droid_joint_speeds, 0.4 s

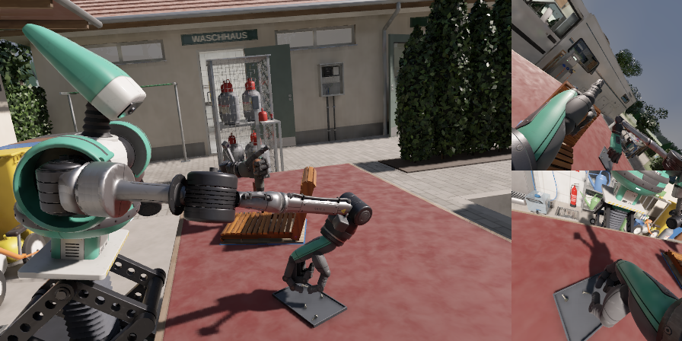R joints 97 22 -108 42 118 -111 -127, 528 -249 24, -15 -28 -95, -89 45 0, 1, tips 18 35 106, 19 58 108, 7 44 74, -10 40 66, -21 39 60. L joints 10 38 10 108 126 -50 12, 509 212 225, -1 -100 5, -99 0 -16, 0, tips 66 -95 79, 21 -43 77, 5 -42 77, -11 -35 73, -28 -43 75. Torso joints 178. Base. Camera 361 -936 481, 11 97 -22, 99 -14 -9

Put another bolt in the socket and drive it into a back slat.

[-0.02, 0.05, -0.10, 0.05, 0.03, 0.07, -0.06, 0.99, 0.000, 0.000, 0.000, 0.000, 0.000, 0.000, 0.000, 0.000, 0.000, 0.000, 0.000, 0.000, 0.000, 0.000, 0.000, 0.07, 0.12, 0.03, 0.10, -0.03, 0.06, 0.20, 1.00, 0.000, 0.000, 0.000, 0.000, 0.000, 0.000, 0.000, 0.000, 0.000, 0.000, 0.000, 0.000, 0.000, 0.000, 0.000, 0.004, 0.000, 0.000, 0.000]
